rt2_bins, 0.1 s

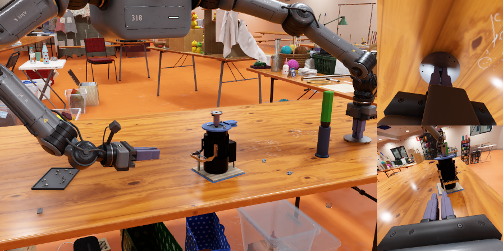R 259 -121 846, 12 98 -15, 99 -13 0, 12. L 404 700 786, -1 0 -100, -100 1 1, 7. Base. Camera 1160 -602 1236, -79 53 -29, 56 83 -1

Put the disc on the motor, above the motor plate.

0 128 128 128 128 128 128 224 132 123 136 127 127 126 255 128 128 128
